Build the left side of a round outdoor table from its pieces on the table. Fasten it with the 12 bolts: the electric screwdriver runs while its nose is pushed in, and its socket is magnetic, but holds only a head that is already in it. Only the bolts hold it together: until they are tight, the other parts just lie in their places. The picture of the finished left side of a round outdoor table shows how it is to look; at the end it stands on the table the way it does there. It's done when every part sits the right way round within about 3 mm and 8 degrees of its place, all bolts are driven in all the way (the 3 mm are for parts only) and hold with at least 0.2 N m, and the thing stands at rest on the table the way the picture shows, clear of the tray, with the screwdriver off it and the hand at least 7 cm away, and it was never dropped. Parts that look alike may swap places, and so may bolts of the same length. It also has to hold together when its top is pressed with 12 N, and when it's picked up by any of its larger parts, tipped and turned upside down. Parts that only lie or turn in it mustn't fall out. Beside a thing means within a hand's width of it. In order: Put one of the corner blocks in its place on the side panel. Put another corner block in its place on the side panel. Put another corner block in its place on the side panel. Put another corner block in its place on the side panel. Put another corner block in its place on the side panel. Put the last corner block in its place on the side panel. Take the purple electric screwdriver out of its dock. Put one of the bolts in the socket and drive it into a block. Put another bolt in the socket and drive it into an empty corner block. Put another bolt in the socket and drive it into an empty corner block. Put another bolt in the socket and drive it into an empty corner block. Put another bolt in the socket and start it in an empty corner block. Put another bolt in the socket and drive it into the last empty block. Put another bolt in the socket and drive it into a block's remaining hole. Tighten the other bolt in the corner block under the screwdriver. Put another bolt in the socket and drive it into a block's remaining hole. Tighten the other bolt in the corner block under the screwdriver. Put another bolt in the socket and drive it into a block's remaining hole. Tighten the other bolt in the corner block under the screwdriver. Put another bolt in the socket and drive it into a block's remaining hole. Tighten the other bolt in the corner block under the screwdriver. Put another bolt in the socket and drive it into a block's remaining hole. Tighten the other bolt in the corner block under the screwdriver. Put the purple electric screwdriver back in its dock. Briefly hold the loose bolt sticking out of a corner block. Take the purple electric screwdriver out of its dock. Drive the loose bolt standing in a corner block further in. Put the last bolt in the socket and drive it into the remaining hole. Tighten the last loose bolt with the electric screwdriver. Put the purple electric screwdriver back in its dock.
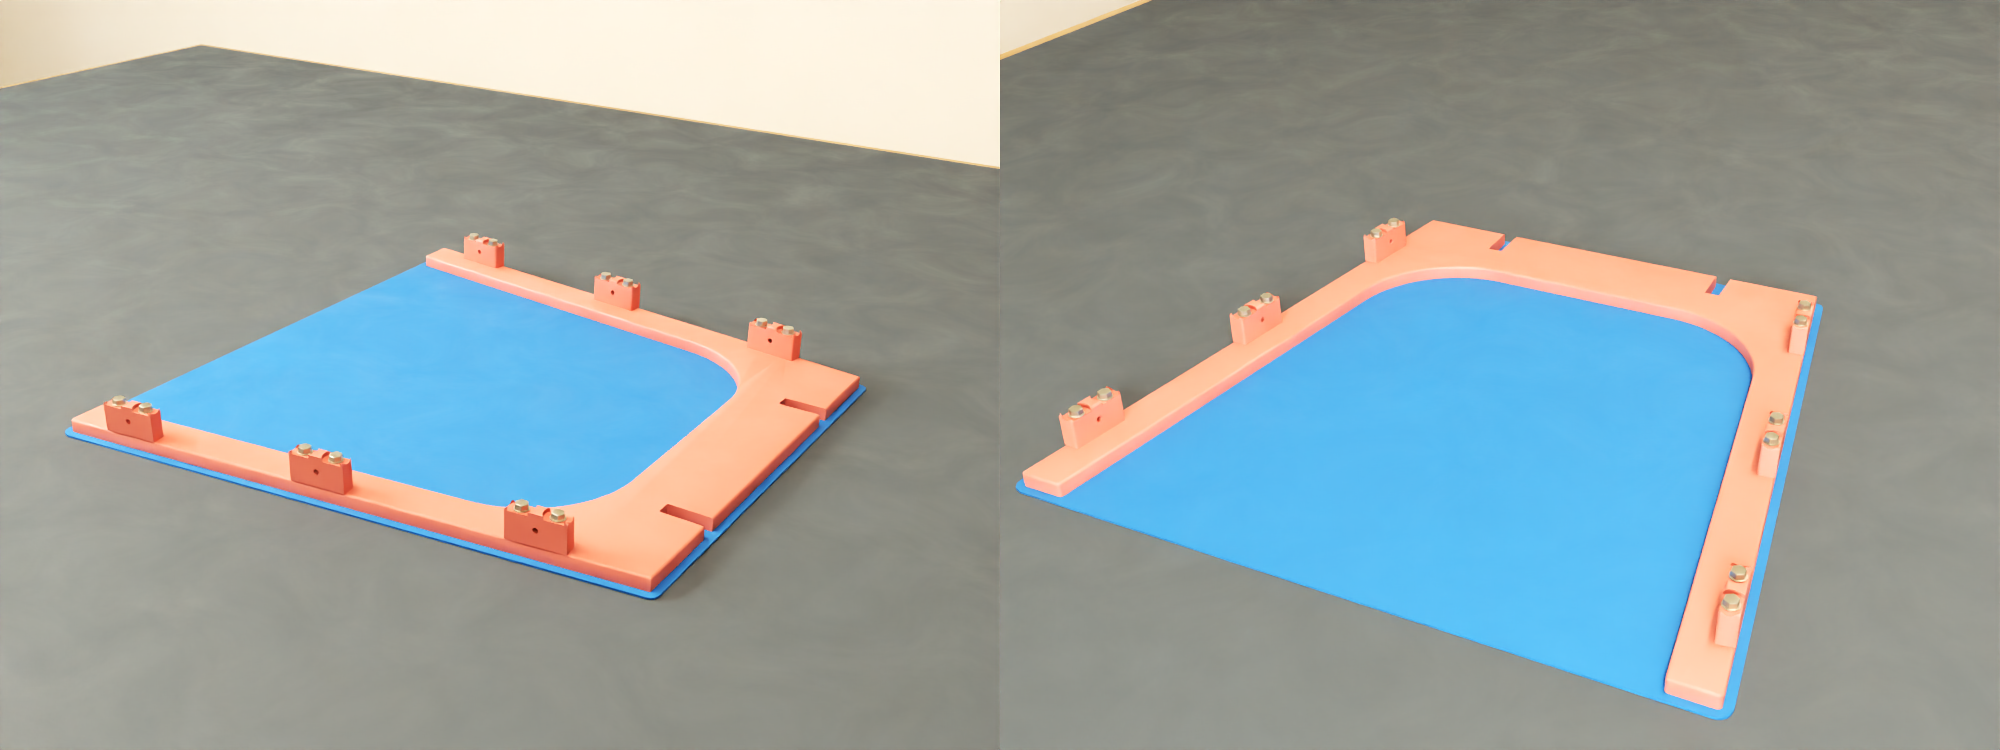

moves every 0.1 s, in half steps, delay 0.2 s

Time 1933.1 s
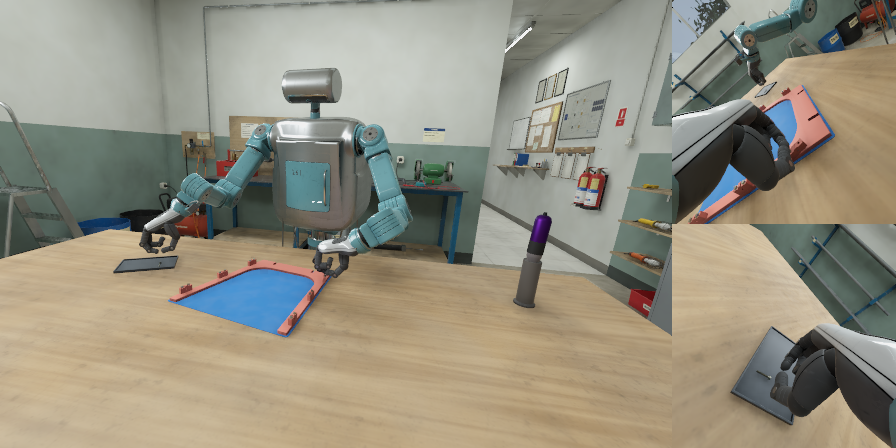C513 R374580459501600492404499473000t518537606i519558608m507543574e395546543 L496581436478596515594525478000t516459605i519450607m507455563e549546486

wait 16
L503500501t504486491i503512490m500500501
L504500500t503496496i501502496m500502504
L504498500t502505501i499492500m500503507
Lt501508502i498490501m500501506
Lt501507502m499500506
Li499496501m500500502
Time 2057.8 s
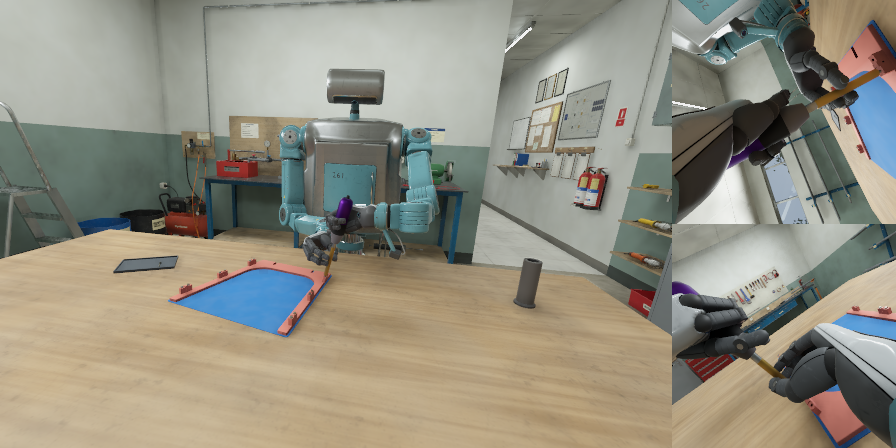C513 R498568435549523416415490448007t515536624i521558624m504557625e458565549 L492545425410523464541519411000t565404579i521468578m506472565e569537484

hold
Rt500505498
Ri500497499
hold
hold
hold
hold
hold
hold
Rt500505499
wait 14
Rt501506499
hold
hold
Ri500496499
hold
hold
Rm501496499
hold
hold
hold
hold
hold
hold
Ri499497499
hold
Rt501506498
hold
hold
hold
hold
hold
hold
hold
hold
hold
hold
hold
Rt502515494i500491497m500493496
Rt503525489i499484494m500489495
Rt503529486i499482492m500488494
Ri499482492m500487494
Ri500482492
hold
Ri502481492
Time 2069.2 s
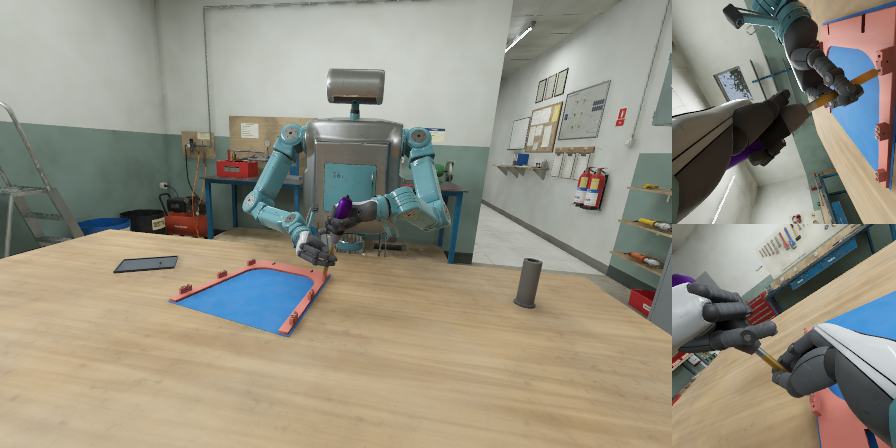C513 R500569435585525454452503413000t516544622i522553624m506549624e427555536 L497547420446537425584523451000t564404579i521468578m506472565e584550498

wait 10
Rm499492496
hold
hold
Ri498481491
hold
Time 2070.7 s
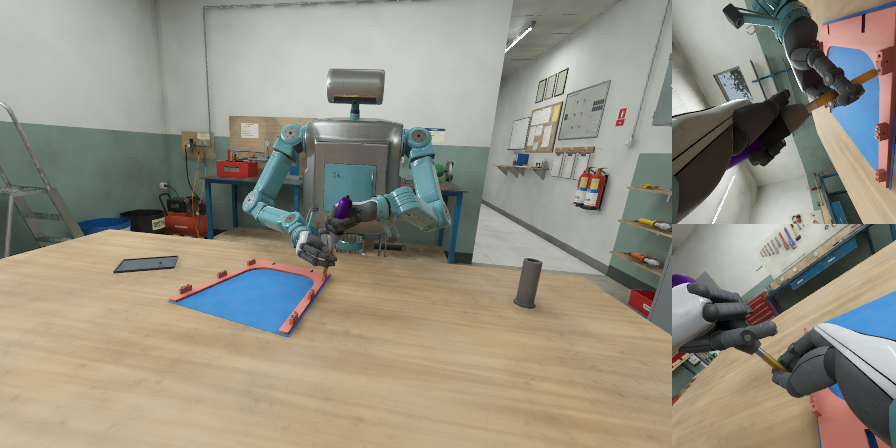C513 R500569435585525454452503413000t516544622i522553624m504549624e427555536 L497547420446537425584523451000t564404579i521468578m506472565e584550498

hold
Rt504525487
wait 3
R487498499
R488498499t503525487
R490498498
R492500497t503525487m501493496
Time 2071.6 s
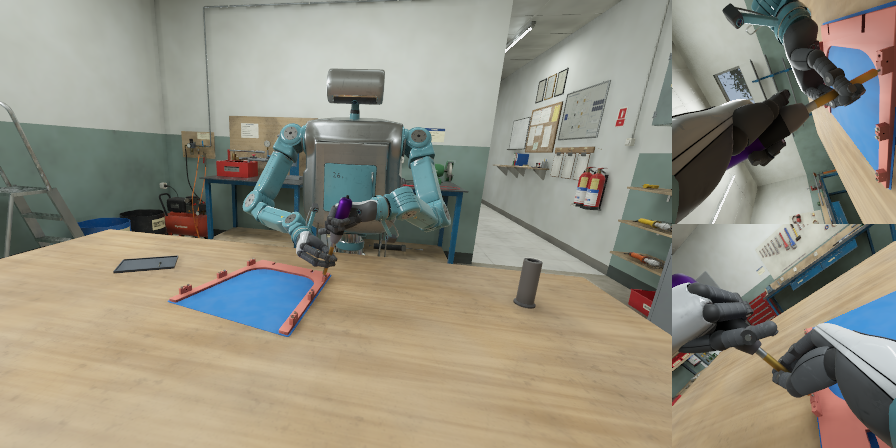C513 R500569435585525454452503413000t516545622i520552624m504548624e428555536 L497547420446537425584523451000t564404579i521468578m506472565e584550498

R494500496
Rm501493496
R492500497
hold
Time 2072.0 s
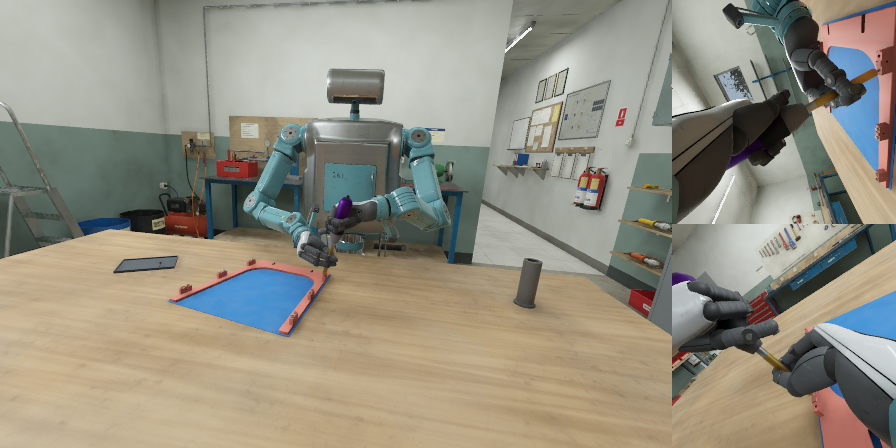C513 R501569434585525454451503413000t516545622i520551624m505547623e428555535 L497547420446537425584523451000t564404579i521468578m506472564e584550498

hold
Rt503525487
hold
hold
hold
hold
R492498497
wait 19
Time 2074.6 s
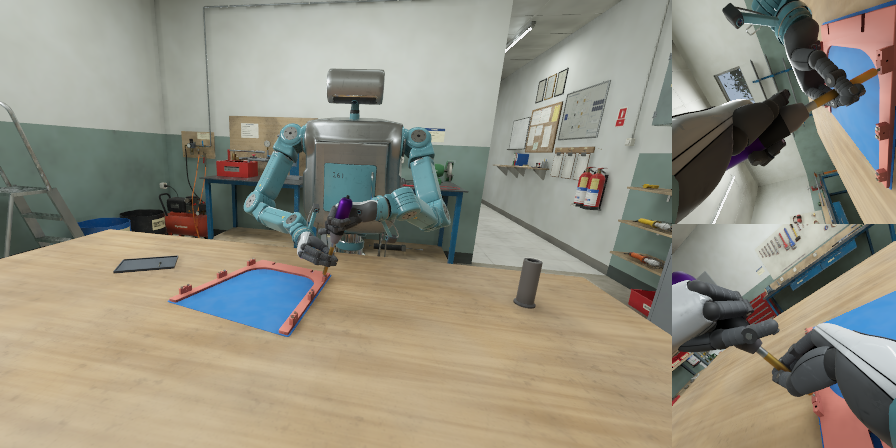C513 R501569434585525453451503413000t516545622i520551624m506547623e429555535 L497547420445537425584523451000t564404579i521468578m506472564e584550498

hold
hold
hold
hold
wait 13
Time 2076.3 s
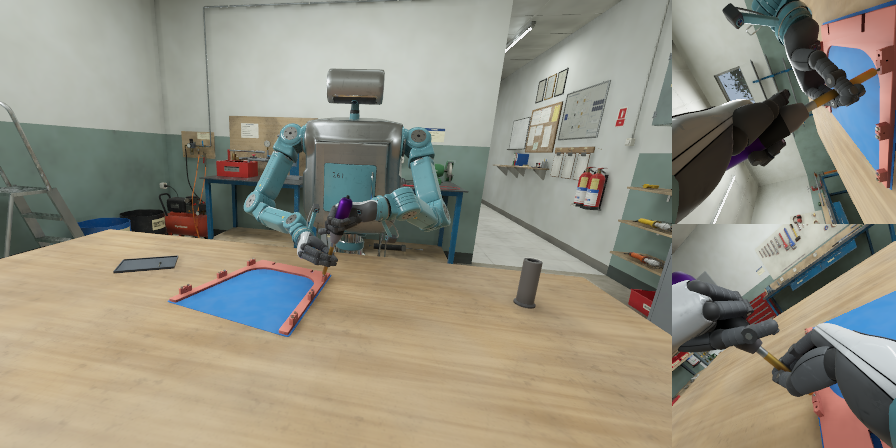C513 R501569434585525453451503413000t516545622i520551624m506547623e428555535 L497547420445537425584523450000t564404579i521468578m506472564e583550498

hold
hold
hold
hold
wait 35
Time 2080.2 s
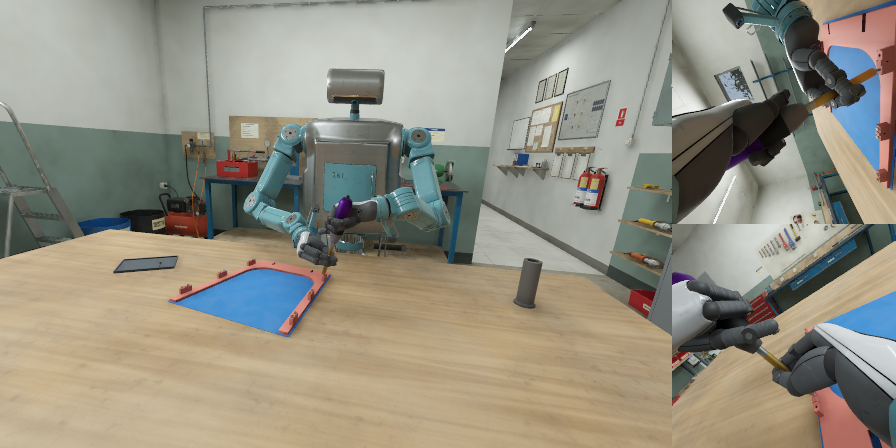C513 R501569434585525453451503413000t516545622i520551624m506547623e428555535 L497547420445537425584523451000t564404579i521468578m506472564e583550498

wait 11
L500500500
R495500498t502516492i499488494m499495497 L497500503
Rt500504499i500497499m500499500
Rt500499500i500501500m500502500 L497500503
Rt499491502i501507501m500512502
Rt499485501i501514500m500517502
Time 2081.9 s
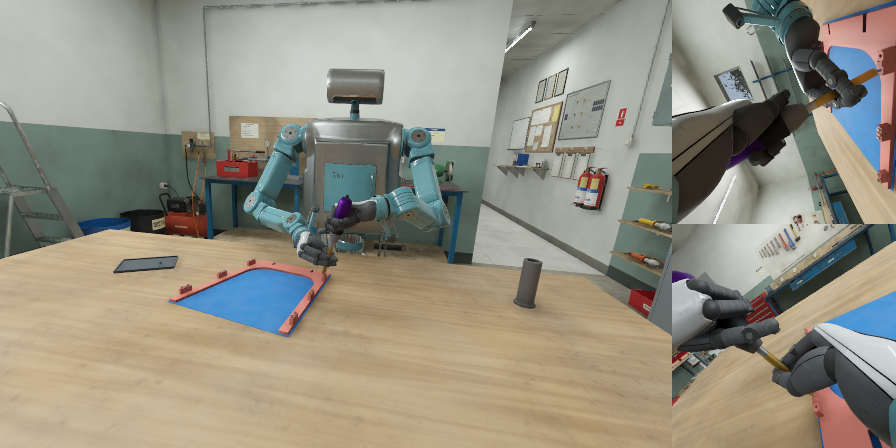C513 R500569434585525453451503413000t516544622i520552624m506548624e428555536 L496547420445537425584523450000t564404579i521468578m505472564e583550498

Rt499480502i501517501m500517502
Rt499482501i501516501m498514500
Rm498512500
Ri500505500
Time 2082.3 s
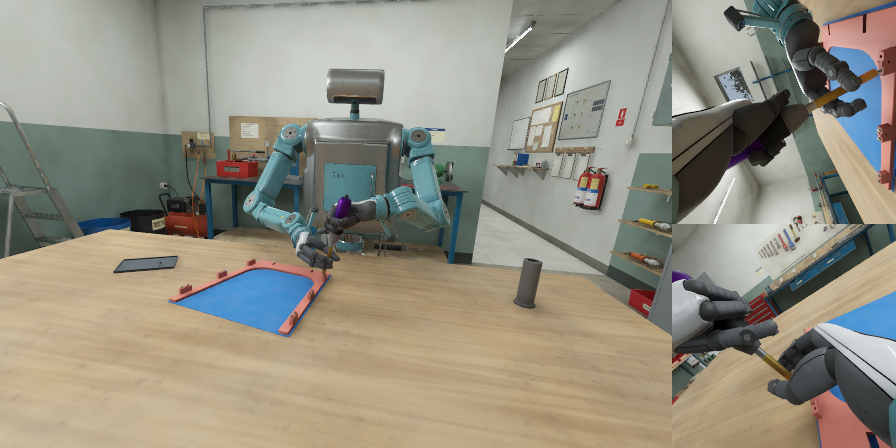C513 R500569434585525453451503413028t515525624i521569625m506566626e428555535 L496547421445537425584523450000t565404579i521468578m505472564e583550498

R496498502t500498500
R493498505
R488498508
R483496510
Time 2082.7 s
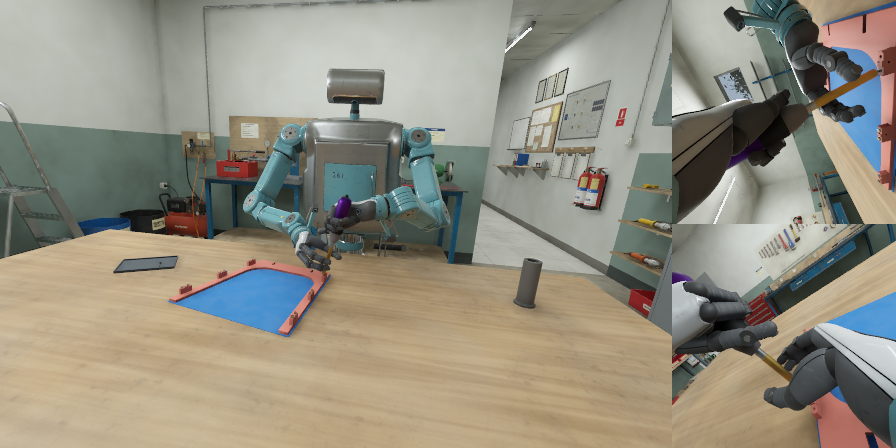C513 R499569434585525453451503413040t515520624i521574625m504574626e427555536 L496547421445537425584523450000t565404579i521468578m505472564e583550498

R477492512e472490510
R470490516
R466488517
R465490520
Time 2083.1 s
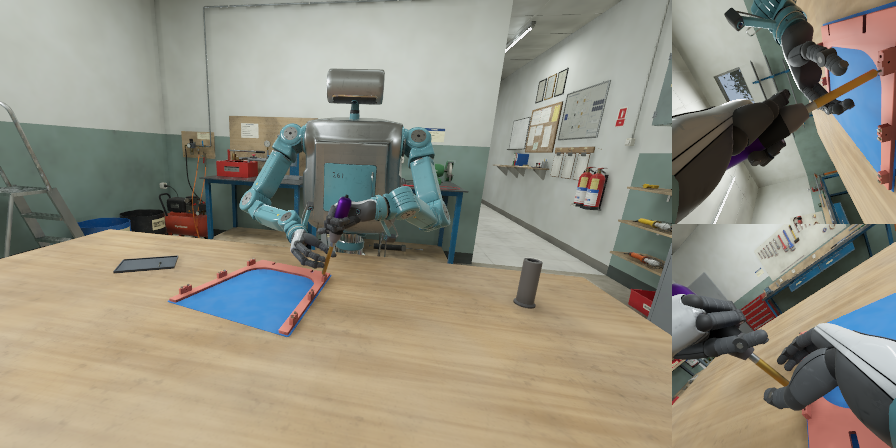C513 R494567437585525453451503413040t515519624i521574625m504575626e422553538 L496547421445537425584523450000t565404579i521468578m505472564e583550498

R469490518
R473492514
R483494510
R489498505
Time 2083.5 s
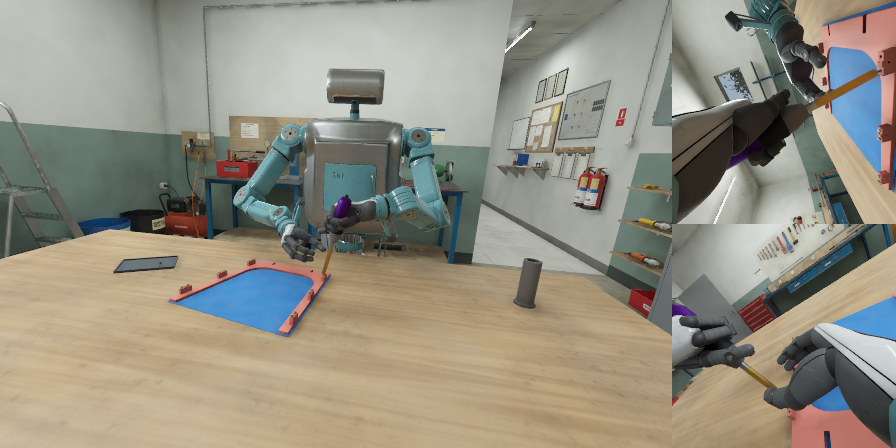C513 R488565441585525453451503413040t515519624i521574625m504575626e416551542 L496547421445537425584523450000t565404579i521468578m505472564e583550498

R495498502
hold
hold
hold
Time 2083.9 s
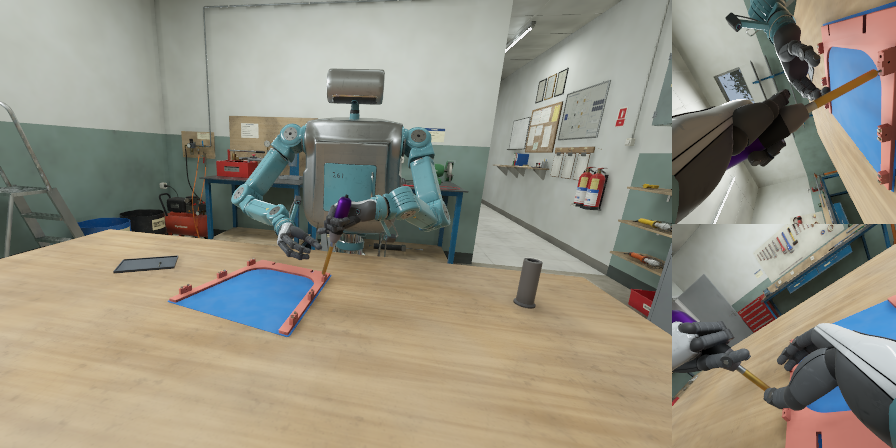C513 R486565442585525453451503413040t515519624i521574625m504575626e415550543 L496547421445537425584523450000t565404579i521468578m505472564e583550498

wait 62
R498500501
R493498503
R486496508
R475494513
R467490519 L498500501
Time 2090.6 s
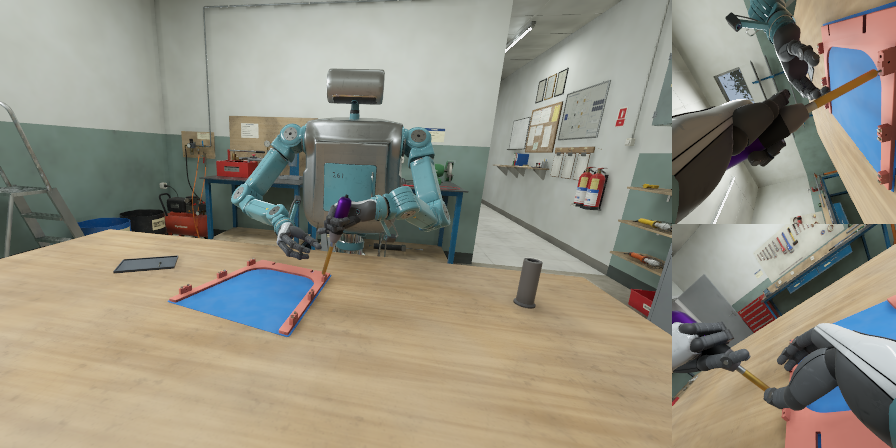C513 R485564442585525453451503413040t515519624i521574625m504575626e413550544 L496547421445537425584523450000t565404579i521468578m505472564e583550498

R458486523e461476526 L493498503498500496500
R450484526 L490496507495500493500
R445482529 L490496507494500492500
R449482529 L490496507494500492500
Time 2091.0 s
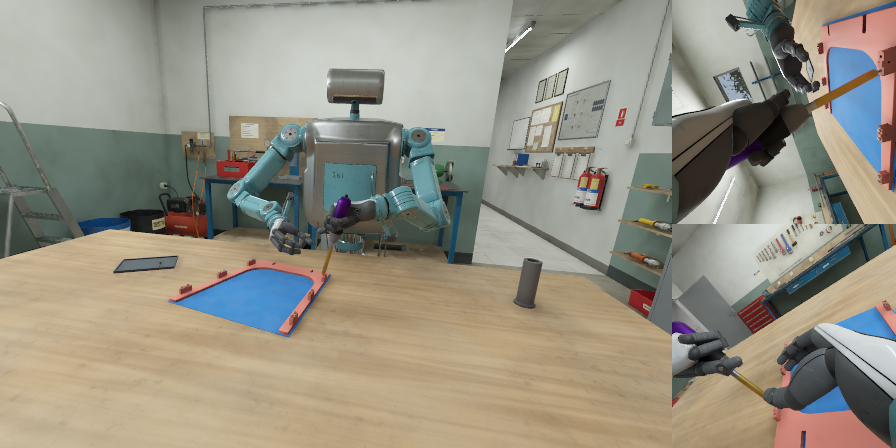C513 R477562446584525453451503413040t515519624i521574625m504575626e406545550 L495546421446537424584520450000t565404579i521468578m505472564e583550497

R458486523 L490496507494500492500
R466490517 L490498507494498492500
R475492513 L488498508496498491500
R484494509 L488498508496500491500
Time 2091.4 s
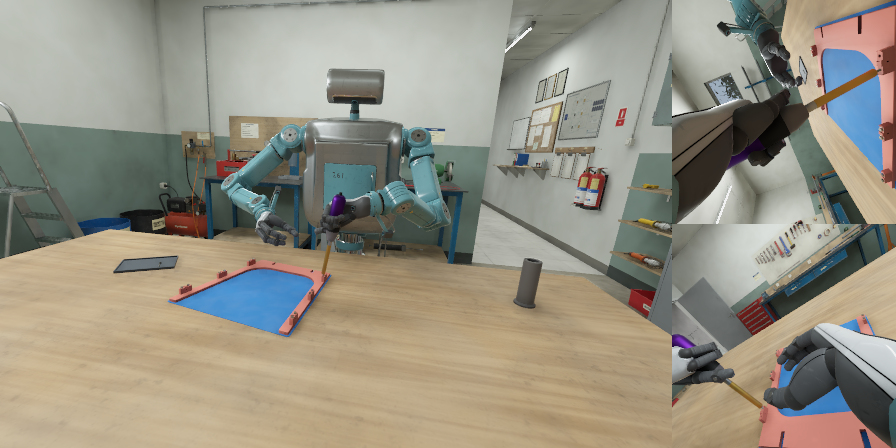C513 R467559452585525453451503413040t515519624i521574625m504575626e399540557 L493546422448536423585513449000t565404579i521468578m505472564e583549497

R493498503 L488498508494500492500
L490498507494500492500
L490496507494500492500
L490496507494500492500
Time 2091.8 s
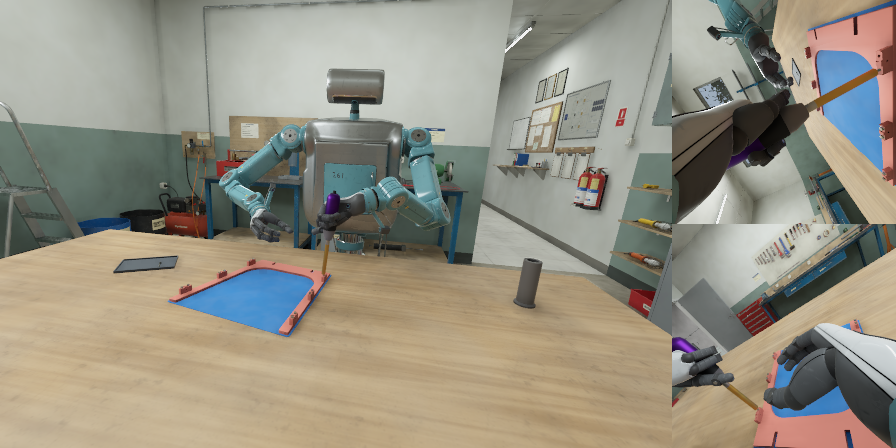C513 R464558454585525453451503413040t515519624i521574625m504575626e398538558 L491545424451537421586505449000t565404579i521468578m505472564e582549496

L490496507495500493500
L492498506497500493500
hold
L498498501
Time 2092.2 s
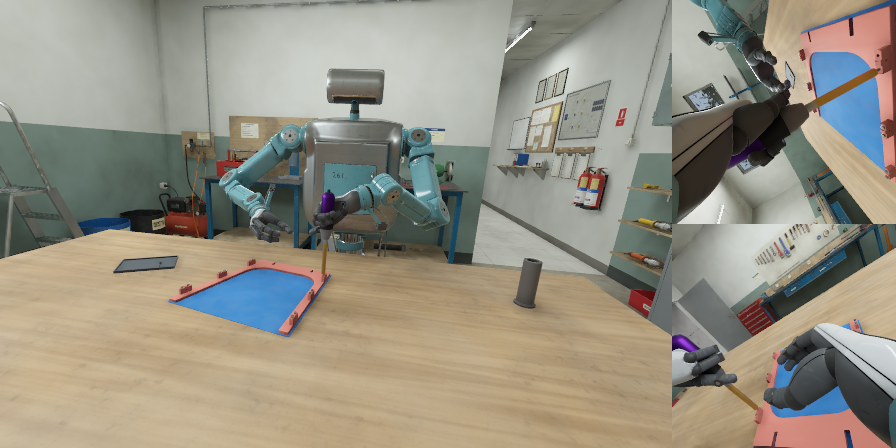C513 R464558453585525453451503413040t515519624i521574625m504575626e398538558 L489545425453536419586498449000t565404579i521468578m505472564e581548495

hold
hold
hold
hold
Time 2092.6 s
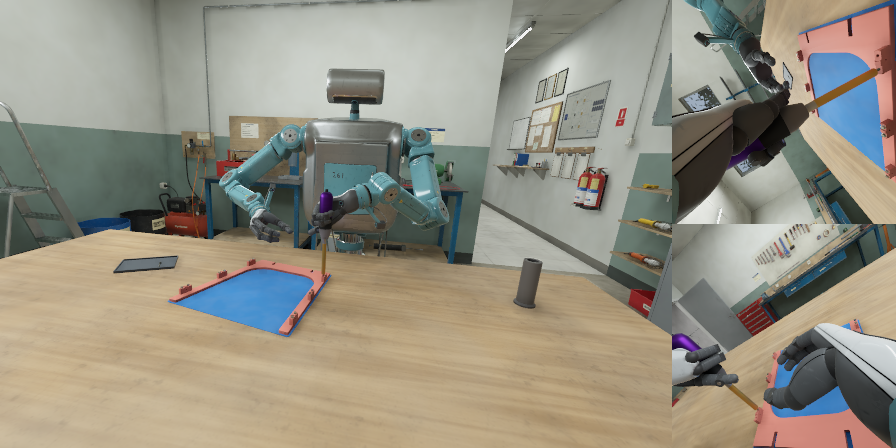C513 R464558453585525453451503413040t515519624i521574625m504575626e398538558 L488545425453536419586496449000t565404579i521468578m505472564e581548495

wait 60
L501498502
hold
L501500502
L501500502
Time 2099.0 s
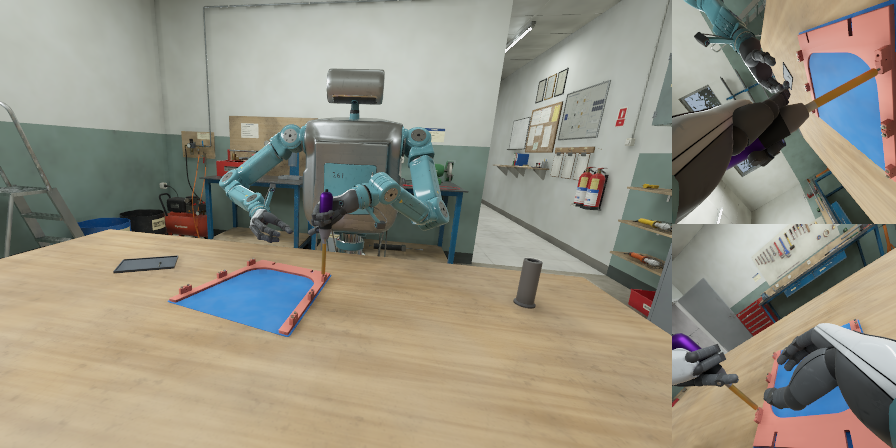C513 R464558453585525453451503413040t515519624i521574625m504575626e398538558 L489545426453536419586496449000t565404579i521468578m505472564e581548495

hold
L501502502
hold
L500502500
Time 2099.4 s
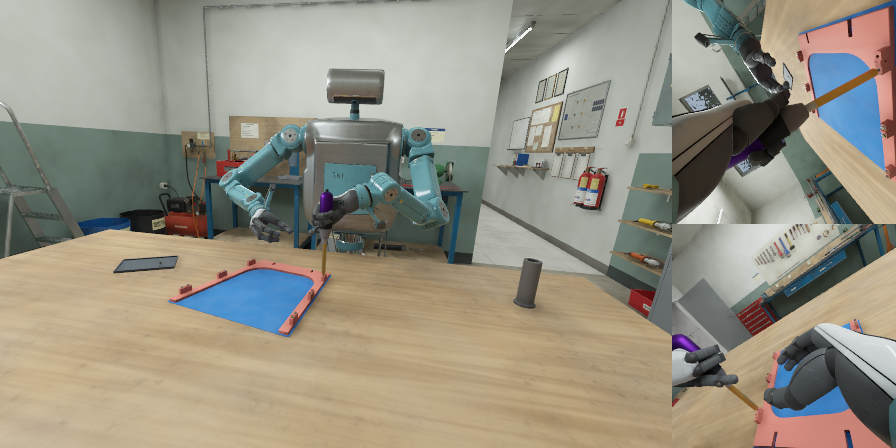C513 R464558454585525453451503413040t515519624i521574625m504575626e398538558 L489545426453536419586496449000t565404579i521468578m505472564e581548495

hold
L500498500
hold
hold
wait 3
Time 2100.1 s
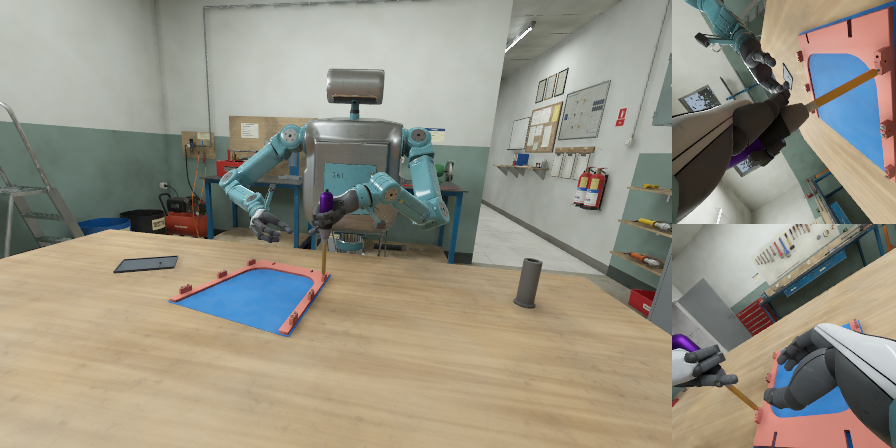C513 R464558453585525453451503413040t515519624i521574625m504575626e398538558 L489545426453536419586496449000t565404579i521468578m505472564e581548495

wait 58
L498500501
L498502501
L500504500
L500506500
hold
L500508500
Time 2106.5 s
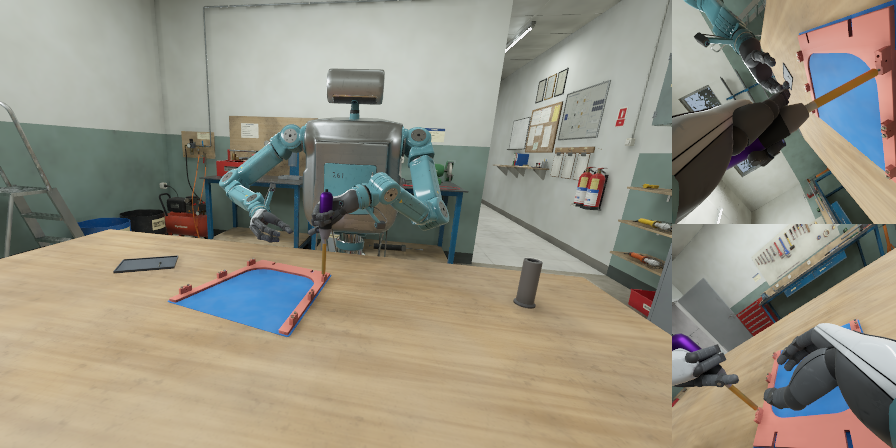C513 R464558454585525453451503413040t515519624i521574625m504575626e398538558 L488545426453536419586496449000t565404579i521468577m505472564e581548495

L500510500
L500510500
L500510500
hold
hold
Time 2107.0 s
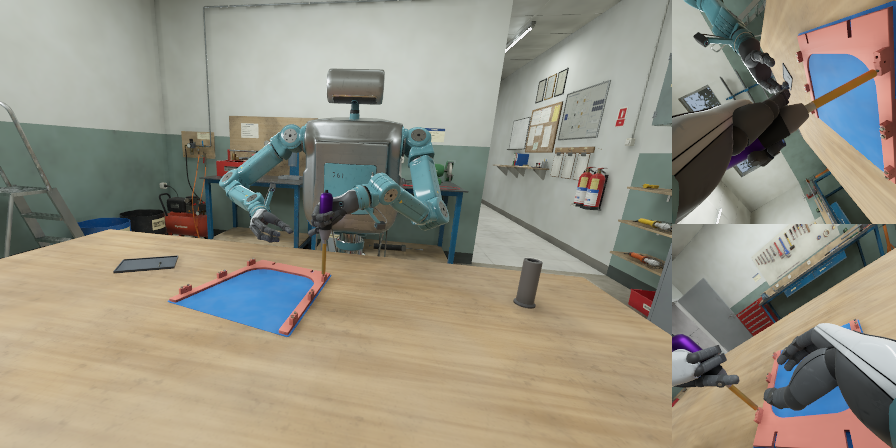C513 R464558454585525453451503413040t515519624i521574625m504575626e398538558 L488546426453537419586496449000t565404579i521468577m505472564e581548495

hold
hold
hold
hold
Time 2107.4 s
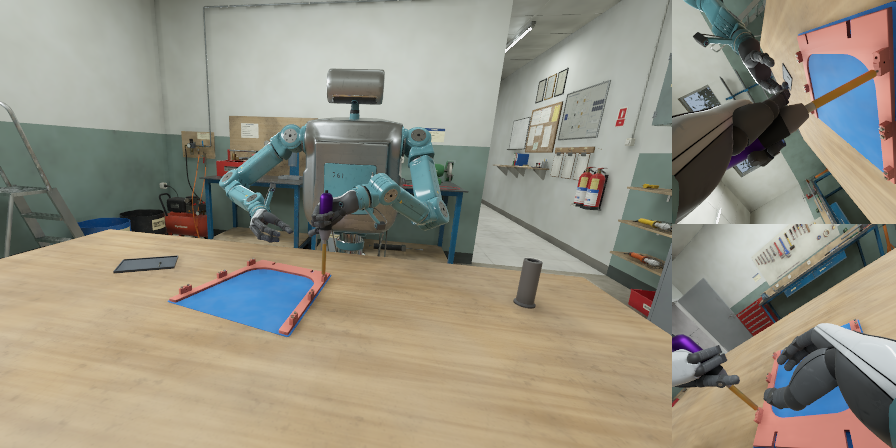C513 R464558454585525453451503413040t515519624i521574625m504575626e398538558 L488546426453537420586496449000t565404579i521468577m505472564e581548495

hold
hold
hold
hold
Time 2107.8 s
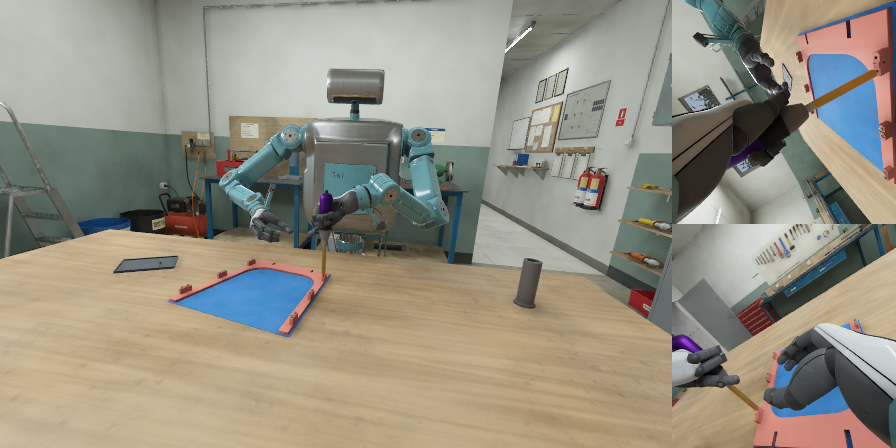C513 R464558454585525453451503413040t515519624i521574625m504575626e398538558 L488546426453537420586496449000t565404579i521468577m505472564e581548495

hold
hold
hold
hold
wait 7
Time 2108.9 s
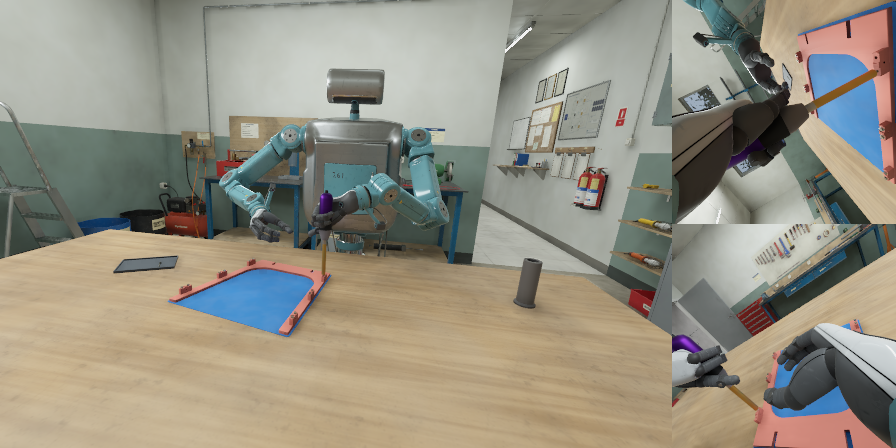C513 R464558454585525453451503413040t515519624i521574625m504575626e398538558 L488546426453537420586496449000t565404579i521468577m505472564e581548495

hold
hold
hold
hold
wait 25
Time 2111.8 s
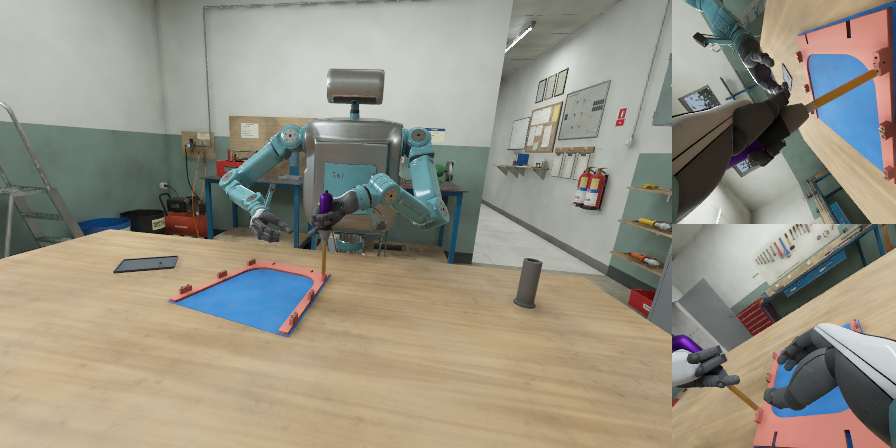C513 R464558454585525453451503413040t515519624i521574625m504575626e398538558 L488546426453537420586496449000t565404579i521468577m505472564e581548495

hold
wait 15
R498500501
R489496505 L500508500
R475492509 L500510500
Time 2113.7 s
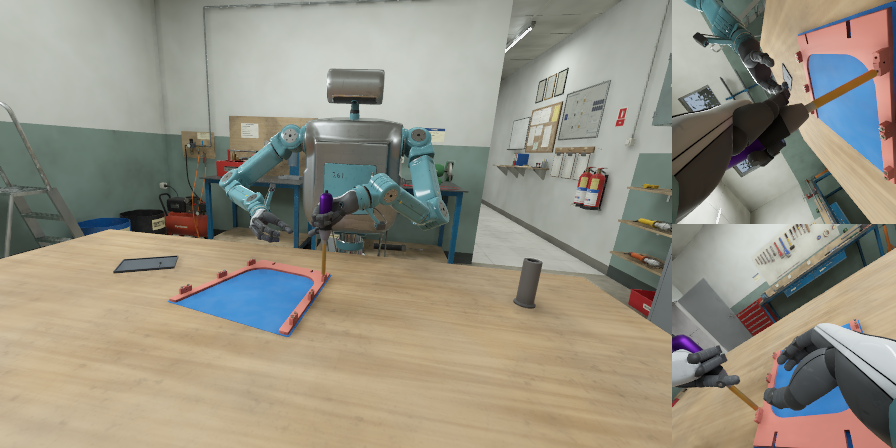C513 R464558454585525453451503413040t515519624i521574625m504575626e398538558 L488546426453537420586496449000t565404579i521468577m505472564e581548495

R458490514
R446486517 L501510502
R440484518501498506500
R442482517500494511500
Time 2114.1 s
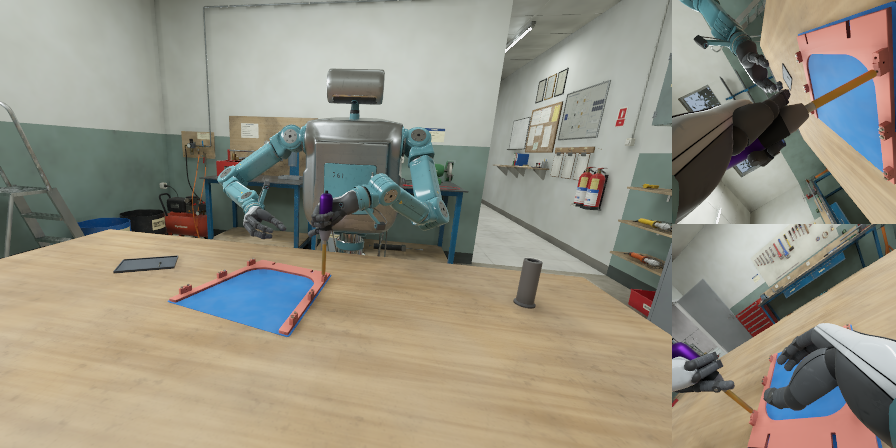C513 R456556457585525453451503413040t515519624i521574625m504575626e394533563 L488546426453537420586496449000t565404579i521468577m505472564e581548495

R455486511503492516500 Li501500492
R468494507503490523500
R481496502503486527500
R489500500505486531500
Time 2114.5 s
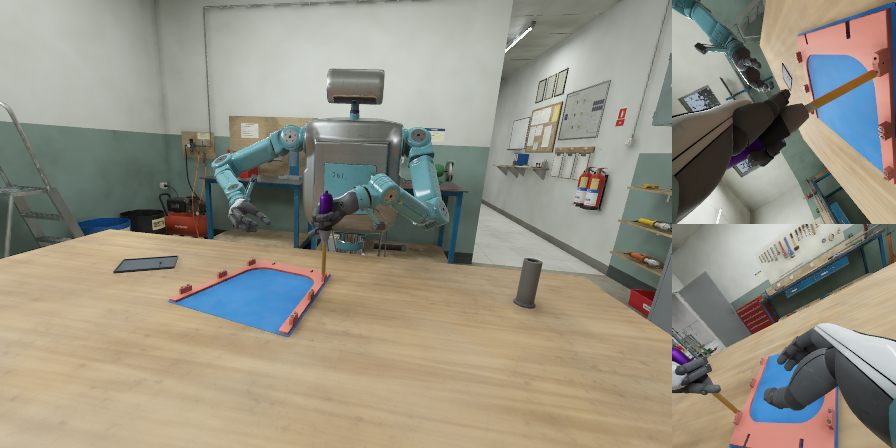C513 R446553460583536458456499410040t515519624i521574625m504575626e387520564 L488546426453537419586496449000t565404579i521468577m505472564e581548495

R490500498505486531500 Li500500492
R491502500504486529500
R489502500504488529500
R492500501505488531500e496456480
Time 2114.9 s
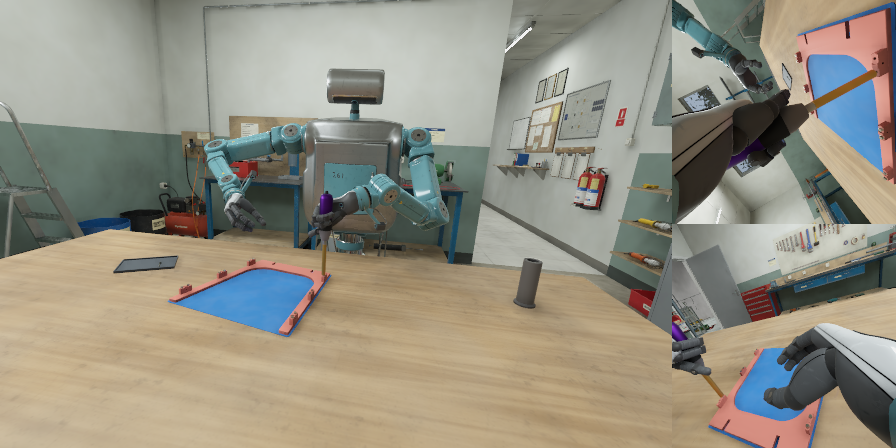C513 R444554460577555468466493406040t515519624i521574625m504575626e383506558 L489546426454537419586496449000t565404579i521468577m505472564e581548495

R494500501505486531500
R494500501505484531500
R493500499506484532500
R495500498506484532500
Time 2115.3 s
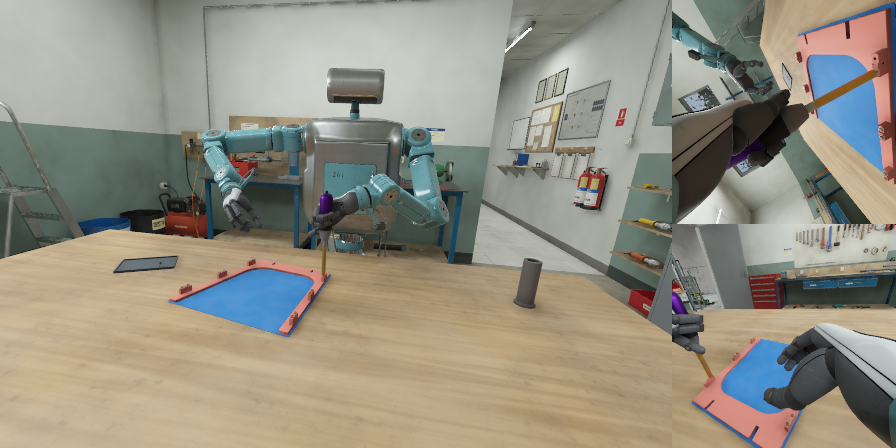C513 R442555461566572477478490403040t515519624i521574625m504575626e382497554 L488546426453537419586496449000t565404579i521468577m505472564e581548495

R496502500506484532500e502486484
R496502500504484533500
R496502502504484533500
R497500499504486533500
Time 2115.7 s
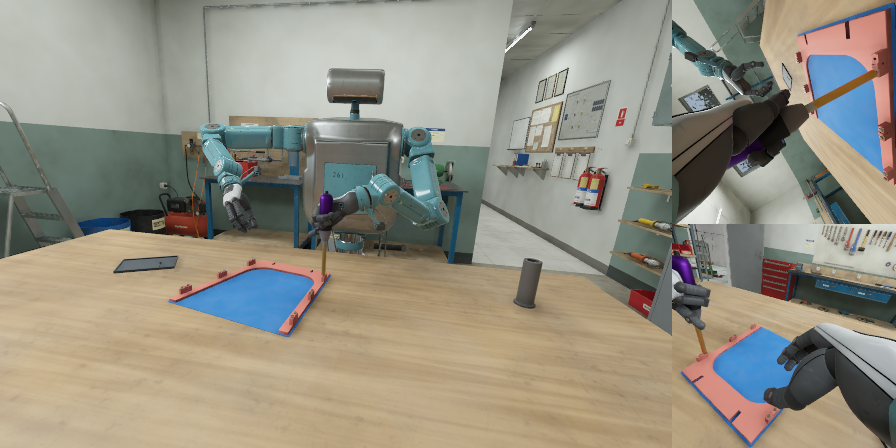C513 R440555461549586487492490401040t515519624i521574625m504575626e382493550 L488547426453537419586496449000t565404579i521468577m505472564e581548495

R497502499506486532500
R497502497506486532500
R495504498506486532500
R496502500503484531500e508482473
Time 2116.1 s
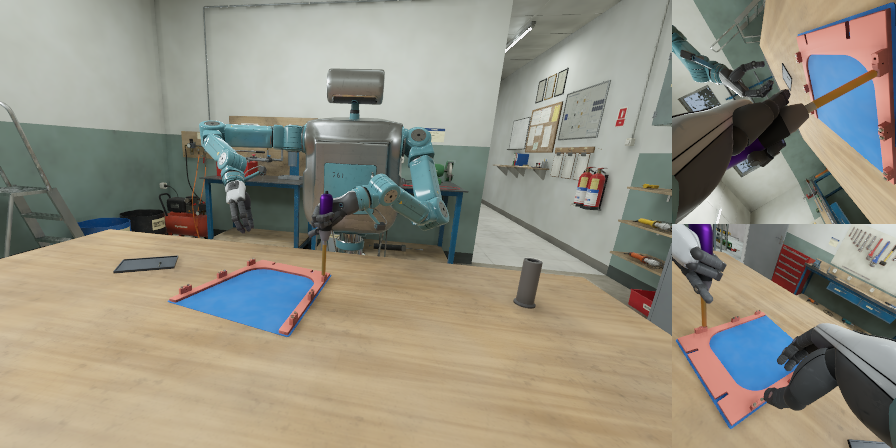C513 R438556461527596495504493400040t515519624i521574625m504575626e383491545 L488546426453537419586496449000t565404579i521468577m505472564e581548495

R496502502504486529500 Le502504504
R497502499504488524500
R500502500502492519500
R498504501502494514500
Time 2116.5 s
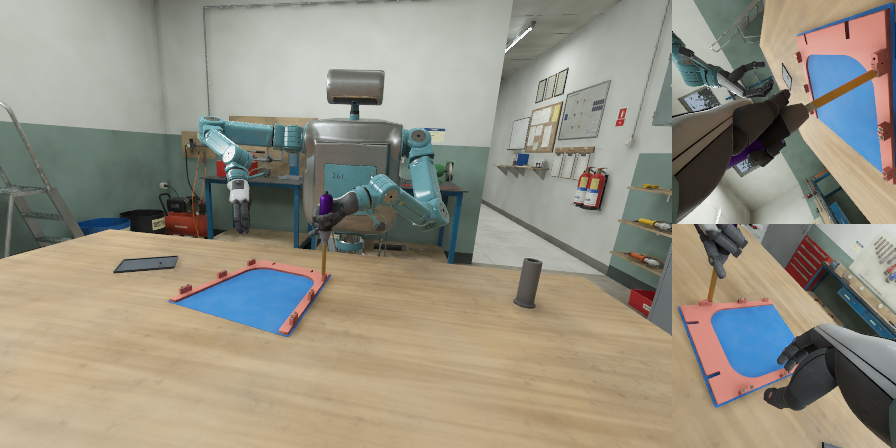C513 R436557461507600499516498401040t515519624i521574625m504575626e385486540 L489546426453537419586496449000t565404579i521468577m505472564e581548495

hold
hold
hold
hold
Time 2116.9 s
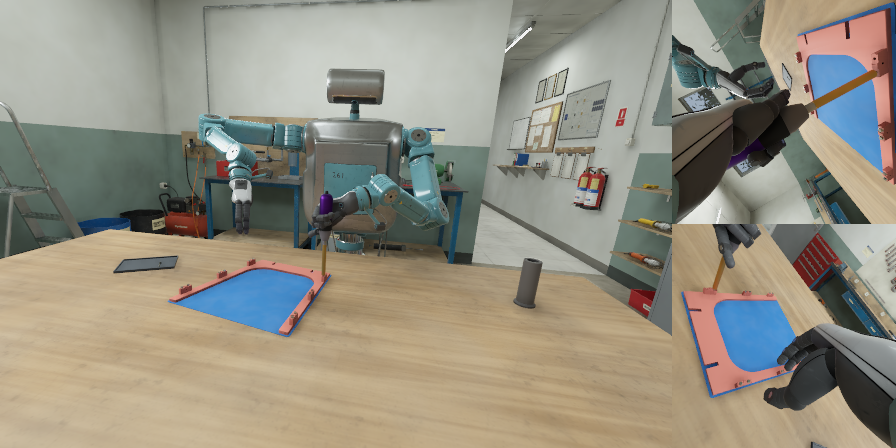C513 R436557462500600500519500402040t515519624i521574625m504575626e386486538 L488546426453537419586496449000t565404579i521468577m505472564e581548495

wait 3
L500506500
L501502502
hold
L498504501499500498500
L488504503498500490500
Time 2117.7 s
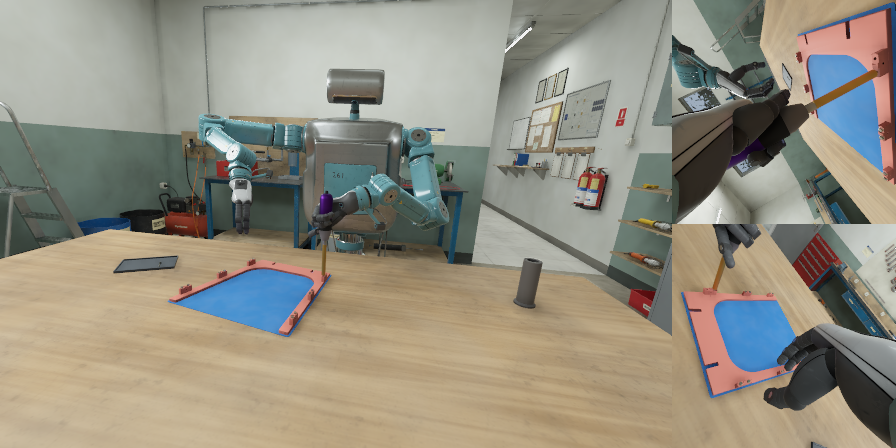C513 R436557462500600500519500402040t515519624i521574625m504575626e386486538 L489546426453537419586496449000t565404579i521468577m505472564e581548495

L475506507496500482500e486486482
L465508509493500475500e482474473
L461512511493500468500
L461514511492500466500
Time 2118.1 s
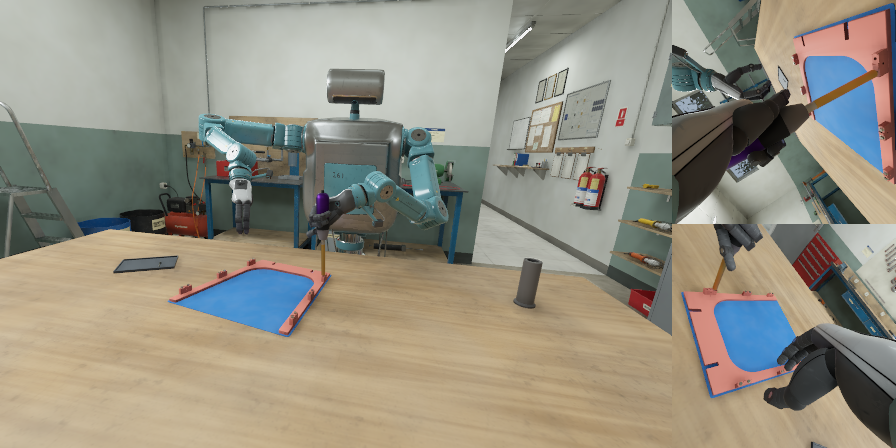C513 R436557462500600500519500402040t515519624i521574625m504575626e386486538 L485547427457539419585487449000t565404579i521468577m505472564e578545491

L463514510491500469500
L476508506494500481500
L494498501
L507488497502500505500
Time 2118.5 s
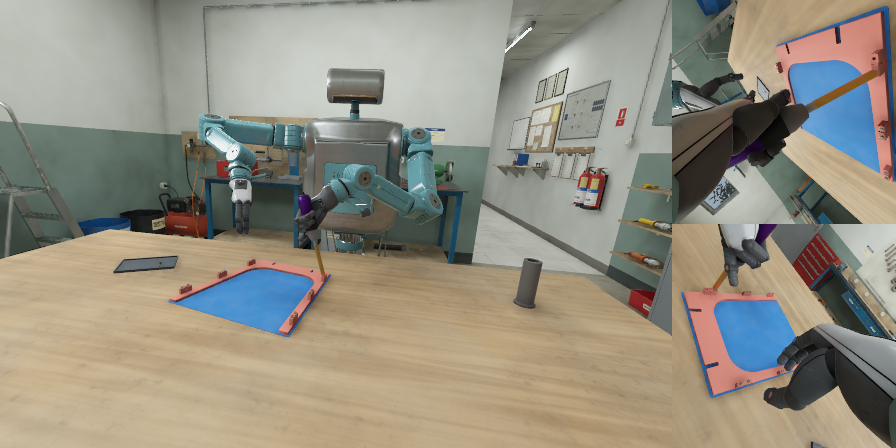C513 R436557462500600500519500402040t515519624i521574625m504575626e386486538 L477549429466542416579464450000t565404579i521468577m505472564e569541488

L513478494503500512500
R500500500 L511470495503500516500
L509472496504500514500e519494494
L505486496503500507500
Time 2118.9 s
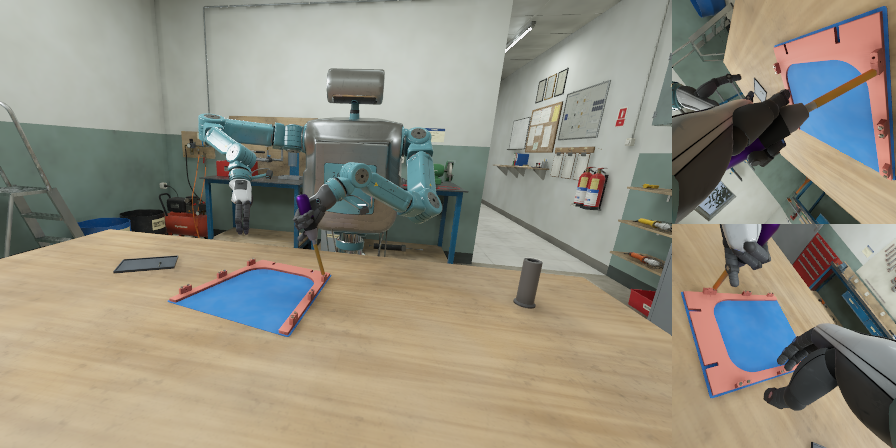C513 R436557461500600500519500402040t515519624i521574625m504575626e386486538 L479546428464542416581468450000t565404579i521468577m505472564e572541488

hold
hold
hold
hold
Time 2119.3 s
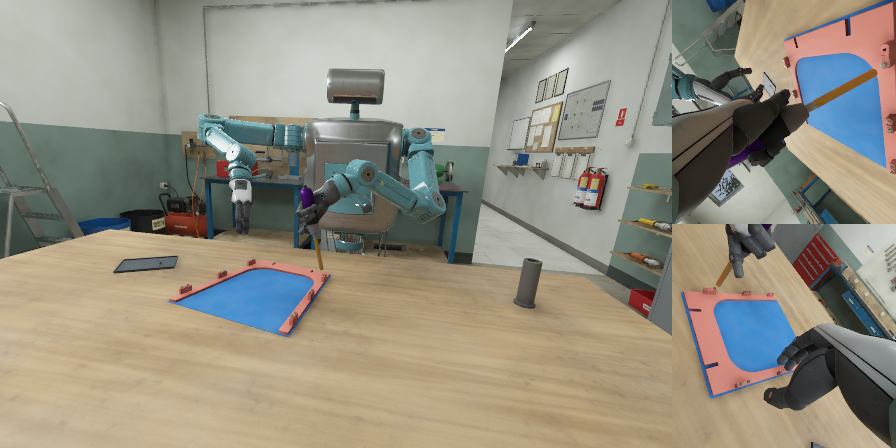C513 R436557461500600500519500402040t515519624i521574625m504575626e386486538 L479544427462541417582473450000t565404579i521468577m505472564e573540487

hold
hold
L501498502
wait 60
L500494500
L500478500
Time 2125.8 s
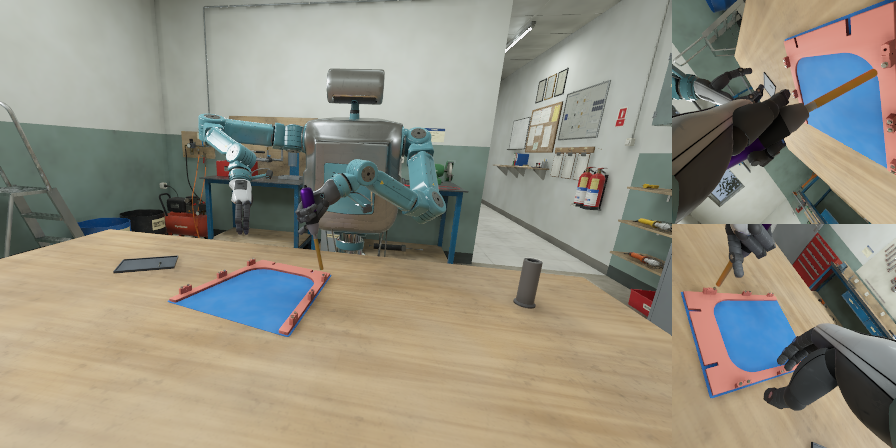C513 R436557461500600500519500402040t515519624i521574625m504575626e386486538 L479544428462541417582473450000t565404579i521468577m505472564e573540487

L501464502e508474479
L501458502e513466475
L501464502
L501478502
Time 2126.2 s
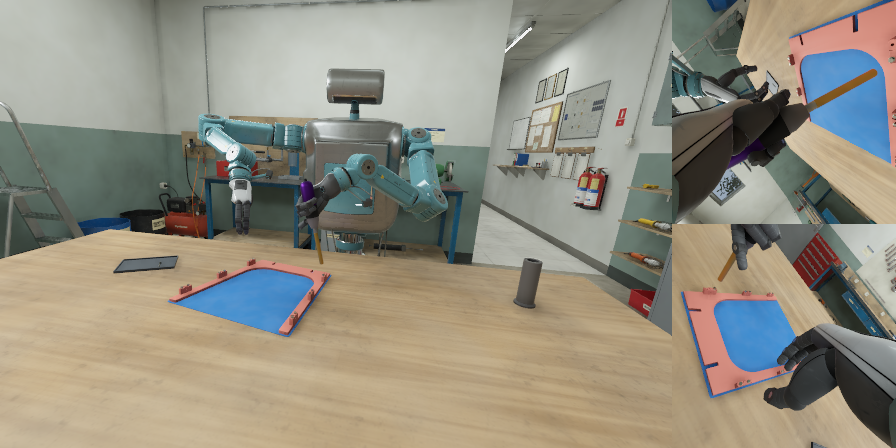C513 R436557461500600500519500402040t515519624i521574625m504575626e386486538 L480538428462541417582473450000t565404579i521468577m505472564e575536483

L500492500
hold
hold
hold
